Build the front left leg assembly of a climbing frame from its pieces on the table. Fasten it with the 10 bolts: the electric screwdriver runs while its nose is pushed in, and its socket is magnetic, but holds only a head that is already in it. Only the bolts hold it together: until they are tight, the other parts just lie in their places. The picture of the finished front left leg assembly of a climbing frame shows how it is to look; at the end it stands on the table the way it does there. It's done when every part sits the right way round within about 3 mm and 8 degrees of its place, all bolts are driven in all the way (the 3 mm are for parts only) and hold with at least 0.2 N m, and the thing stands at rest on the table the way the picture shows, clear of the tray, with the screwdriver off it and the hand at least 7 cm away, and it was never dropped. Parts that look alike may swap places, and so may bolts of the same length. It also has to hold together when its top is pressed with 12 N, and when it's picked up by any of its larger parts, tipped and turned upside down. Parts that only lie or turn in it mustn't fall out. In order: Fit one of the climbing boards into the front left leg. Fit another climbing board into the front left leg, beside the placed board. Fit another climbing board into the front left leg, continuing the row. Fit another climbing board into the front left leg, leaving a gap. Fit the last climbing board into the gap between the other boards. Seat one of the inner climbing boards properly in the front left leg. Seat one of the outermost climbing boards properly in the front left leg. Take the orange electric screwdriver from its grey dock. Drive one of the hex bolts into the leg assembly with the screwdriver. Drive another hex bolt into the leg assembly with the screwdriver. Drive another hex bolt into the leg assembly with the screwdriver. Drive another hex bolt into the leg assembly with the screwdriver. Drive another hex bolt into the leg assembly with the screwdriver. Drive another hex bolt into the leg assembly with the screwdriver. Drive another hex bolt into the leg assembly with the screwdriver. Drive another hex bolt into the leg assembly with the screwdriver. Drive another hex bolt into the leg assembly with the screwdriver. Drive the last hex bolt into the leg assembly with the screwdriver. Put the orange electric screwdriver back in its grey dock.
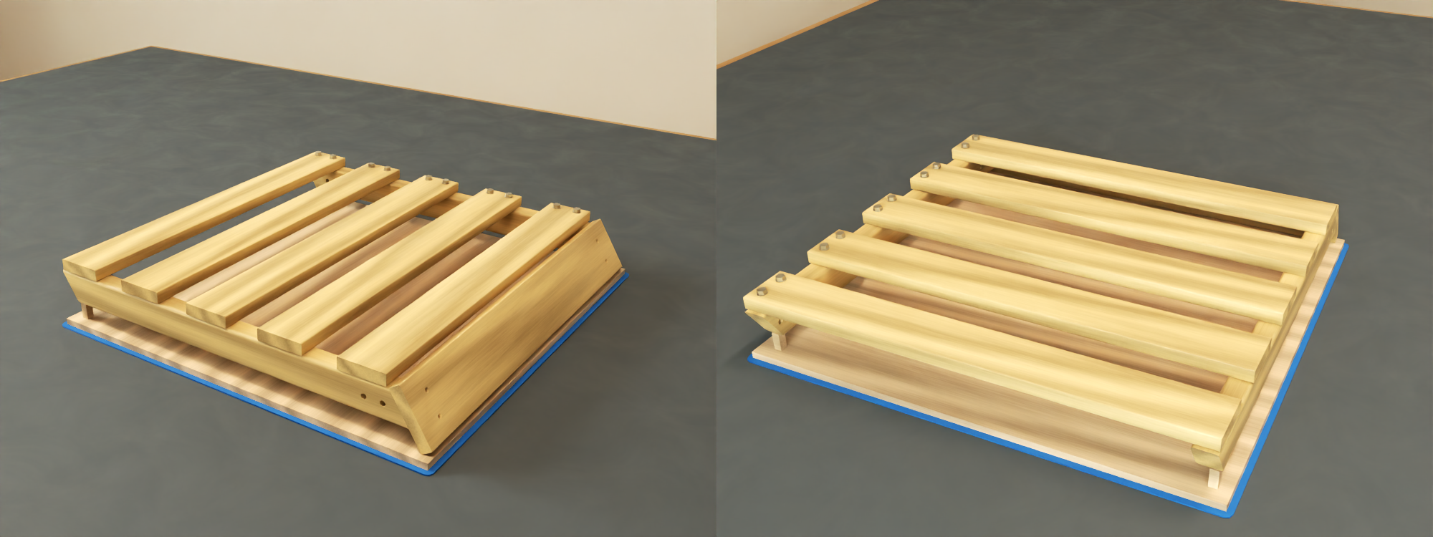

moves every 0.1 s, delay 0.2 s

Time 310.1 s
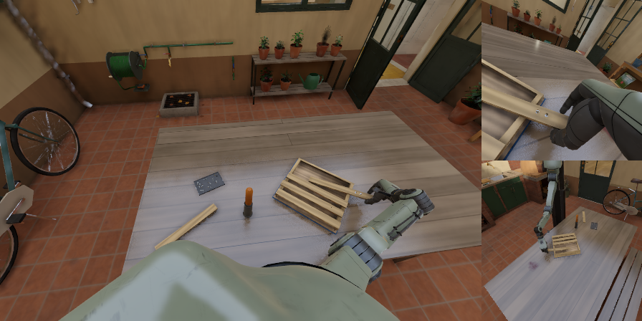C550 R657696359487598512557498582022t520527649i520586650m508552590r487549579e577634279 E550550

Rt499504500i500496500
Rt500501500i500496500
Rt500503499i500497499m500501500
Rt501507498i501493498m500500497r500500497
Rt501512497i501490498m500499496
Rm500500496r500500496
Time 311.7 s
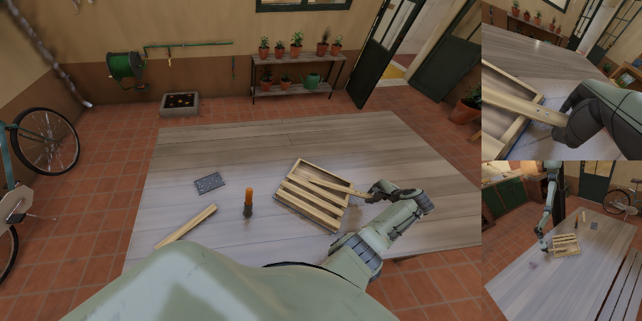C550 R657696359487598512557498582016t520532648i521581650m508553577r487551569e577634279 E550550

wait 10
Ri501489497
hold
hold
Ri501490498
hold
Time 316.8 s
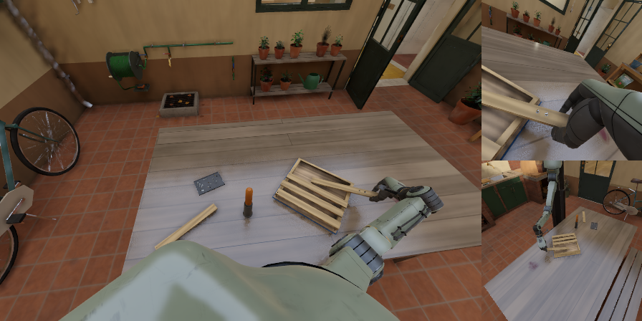C550 R659688357488599512557497582016t520532648i520581650m508554576r486552568e577634278 E550550

R501467496499501500500
R499467498499501500500
R497466501499501500500
R495466502499501499500
R494468503499501499500
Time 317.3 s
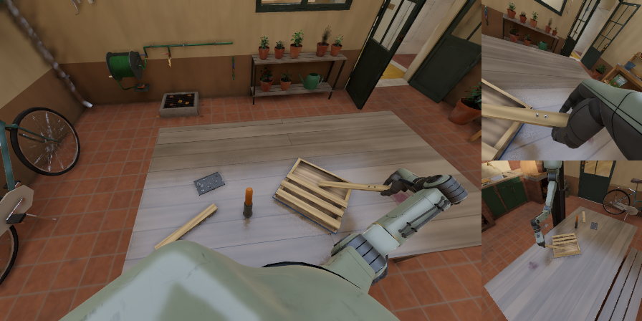C550 R660670356490599511559497581016t519532648i520581650m508554576r486552568e578633278 E550550

R494473504500501500500t502510498
R496479504500501500500
R497487502
R498493501t501510498
hold
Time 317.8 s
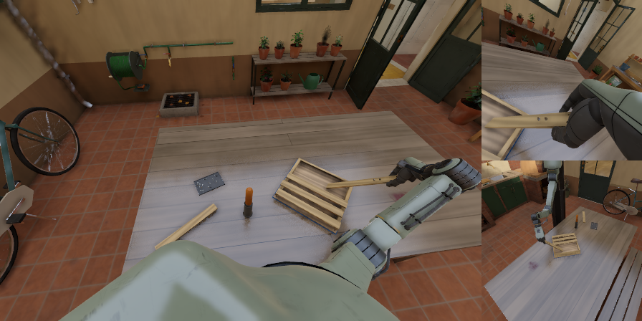C550 R657655357492599511561497579016t520532648i520580650m508554576r486552568e579631281 E550550

hold
hold
hold
hold
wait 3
Rt501510498i502490497
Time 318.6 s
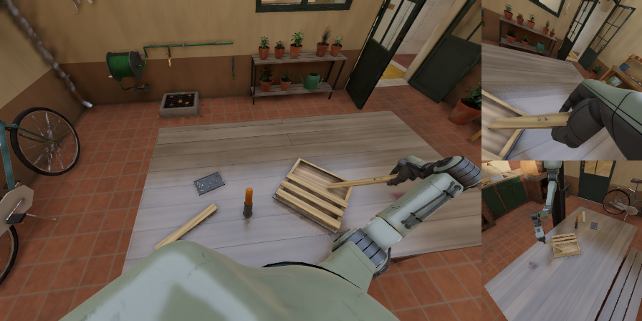C550 R657654357491599511561497579014t520533648i520579650m508554576r486552568e579631281 E550550

hold
hold
Ri501491498
hold
hold
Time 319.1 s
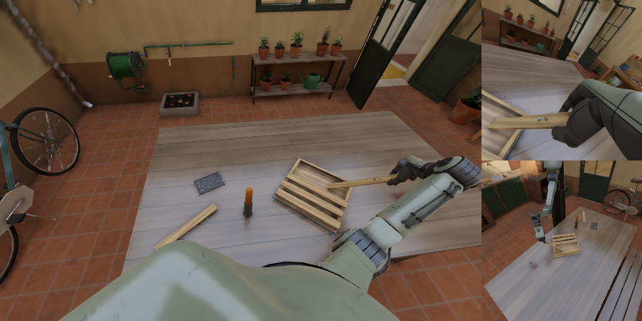C550 R657654357491599511561497579014t520533648i521578649m508554576r486552568e579631281 E550550

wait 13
Rt502510498
hold
hold
hold
hold
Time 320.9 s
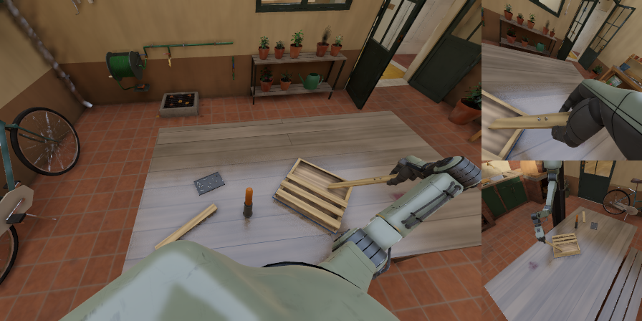C550 R657654357491599511561497579013t520534648i521579649m508554576r486552568e579631281 E550550

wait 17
R499499500
R498496501500501500500t501509498
R495492503
R491485506499501499500i501491498
R487481509
R482481513499501499500
R478484516499501499500
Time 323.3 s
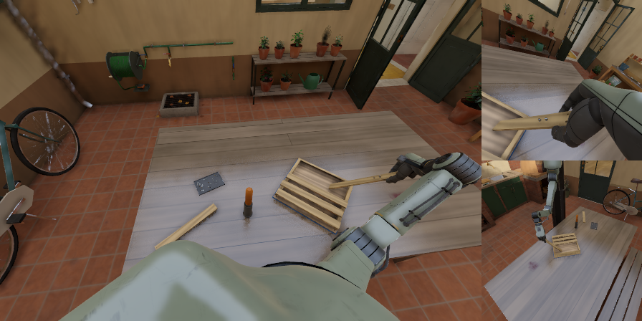C550 R654649359492599510562497578013t520534648i520579649m508554576r486552568e578631283 E550550

R477487516
R477491516t501508498
R477493516499500500500
R477495516499500499500
R476497517
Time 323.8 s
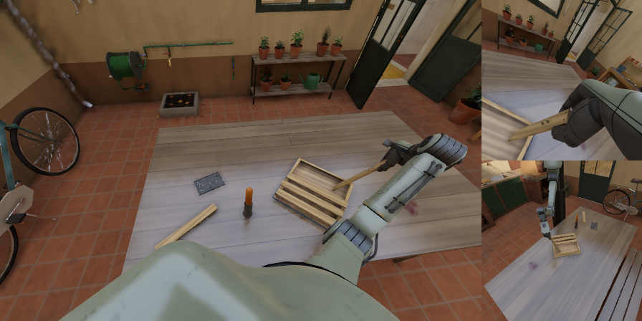C550 R642642367494599509563497578013t520534648i520579649m508554576r486552568e572632289 E550550

R476498517t501508498
R476498518
R477499518499500499500
R476500517
R477501516
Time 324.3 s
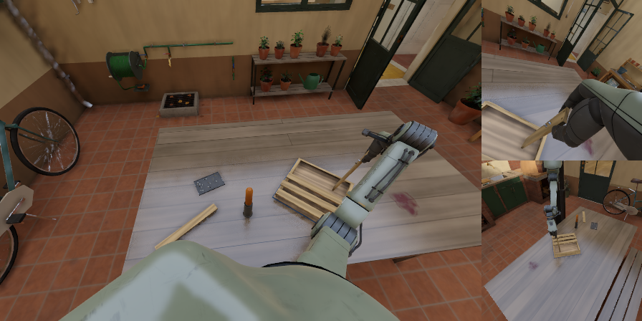C550 R631640376495599509563497578012t520535648i521578649m508554576r486552568e567633293 E550550

R479501514
R483501512t500507499
R488501508500500500500
R494500504t500508499i501492498
R497500502i501491498
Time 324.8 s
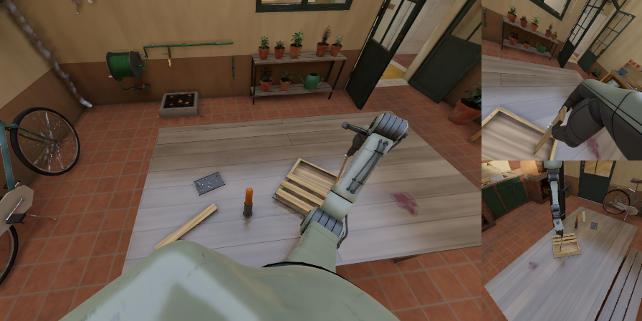C550 R619640384496600508563497577012t520535648i521578649m508554576r486552568e560634298 E550550

Rt501509498
hold
hold
hold
hold
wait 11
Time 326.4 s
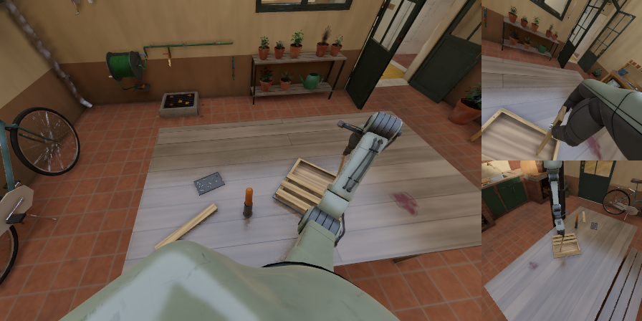C550 R617641385496600508563496577011t520535649i521578649m508554576r486552568e559635298 E550550

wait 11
R499501501
R496503503
R492506506499500499500
R486510511
R480513517499499499500
R474516521
R470518522499500499500
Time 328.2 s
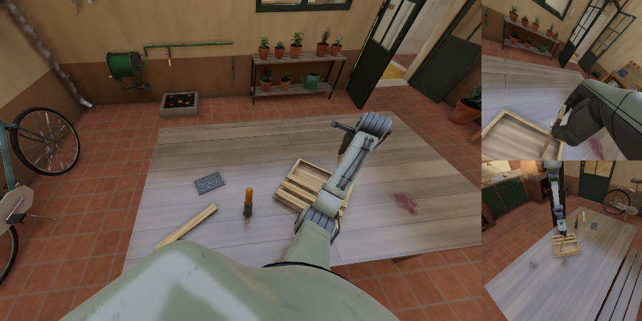C550 R612643389497600507563496578011t520535649i521578649m508554576r486552568e557636300 E550550

R469519522
R469519521500500499500
R470520521500500499500
R471520522500500499500
R471520521
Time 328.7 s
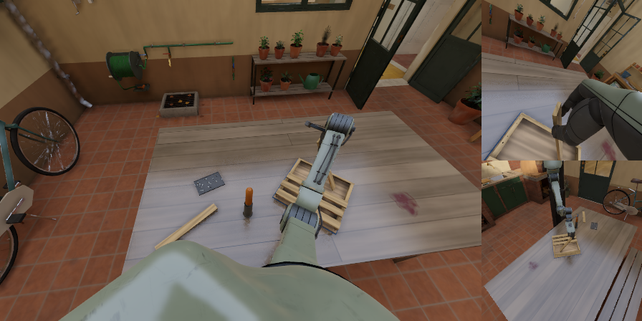C550 R596653401499600505562497578011t520535649i521578649m508554576r486552568e547638303 E550550

R471521520500500499500
R471522519
R472523518
R474525518500500499500
R476528517t499505499
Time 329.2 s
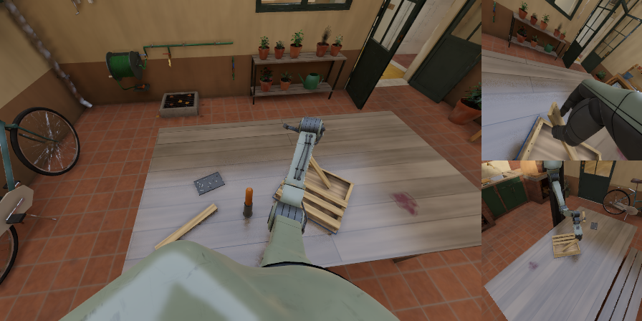C550 R578667413500600505562496578003t521541647i522571648m508554576r486552568e535640306 E550550

R479531516t499503499
R504495497500500500500i500498500
Rt500502500
Ri500498500
Rt500502500i500498500
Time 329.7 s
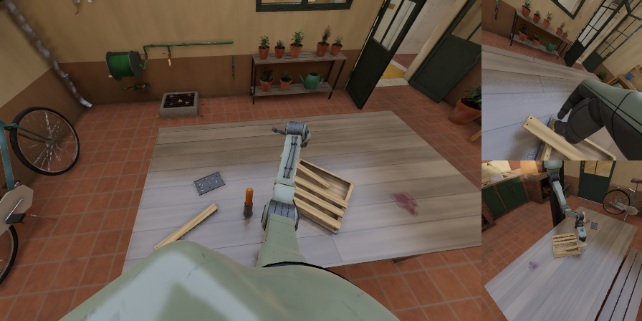C550 R574672416502600504563496578000t520546646i522569648m508554576r486552568e532640307 E550550

Rt500502500i500498500
Rt500502500i500498500
Rt500502500i500498500
Rt500502500i500497500
Rt500503499
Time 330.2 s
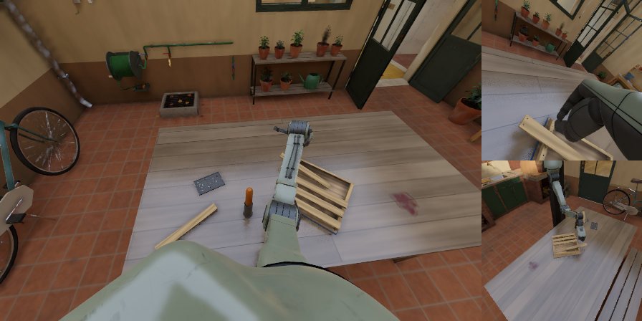C550 R574672416501600504562496578000t520548646i522566648m508554576r486552568e533640307 E550550

Ri500497499
Rt500504499i500496499
hold
hold
hold
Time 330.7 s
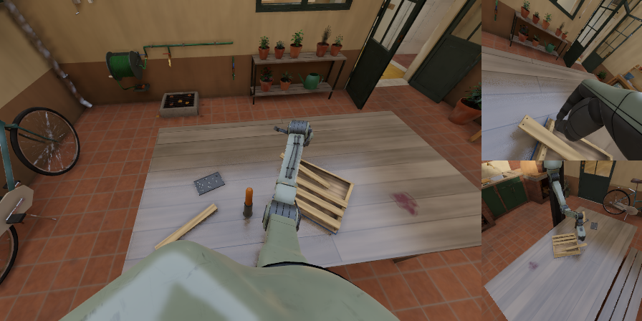C550 R574672416501600504562496578000t520549646i522565648m508554576r486552568e533640307 E550550

Rt500504499
hold
hold
Ri501496499
hold
hold
Rt500505499i500495498
hold
hold
hold
Ri501495498
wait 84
Ri501495499
R502504498500500501500t500496500i499503500m500500502r500499503
R506509496501500502500t500483501i498515501m500499508r500497508
R511516492502499503500t499475502i497522501m500497510r500498508
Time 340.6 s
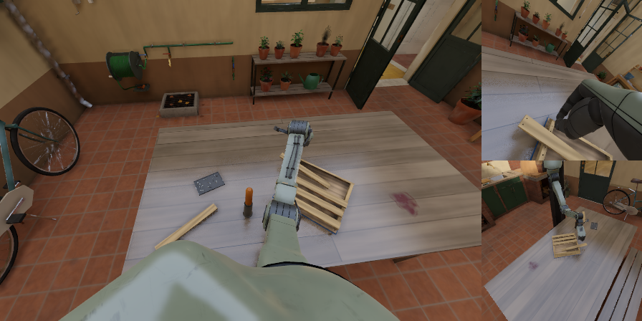C550 R574672416501600504562496578000t520550647i523565649m508554576r486552568e533640307 E550550

R516523488503499504500t500479501i498520501m499499510r500499507
R520530486503500506500r500499505
R522534485503500507500t500496500m500500503r500499504
R520532486503499506500m500501502
R517526488503499504500
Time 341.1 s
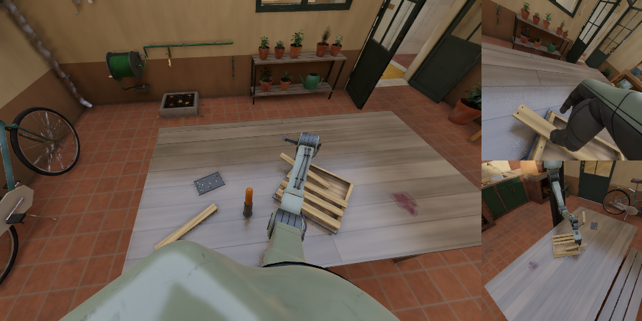C550 R582684411493599508562498579026t520525648i520588650m508552588r487548578e537643301 E550550

R512517492503500503500
R507509495
R503504498
R501502499500500500500
hold
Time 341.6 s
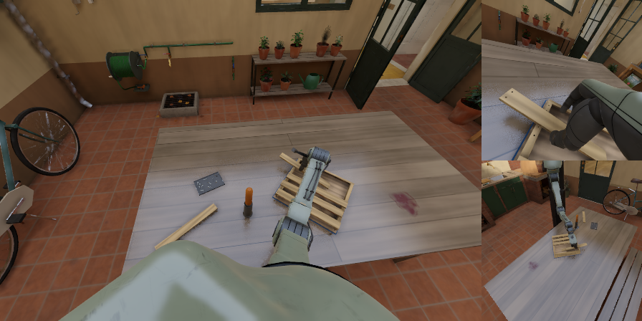C550 R588695406486598512561499579028t519524649i520589650m508553590r487548580e541646295 E550550

hold
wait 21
R500502500
R500505499
R499508498
R499509499
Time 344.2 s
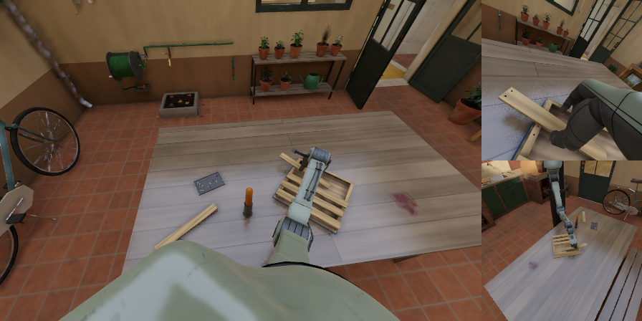C550 R588695406486598512561499579028t519524649i520589650m508553590r487548580e541647295 E550550

R499509500
R500507500
R500505499
R500503499
hold
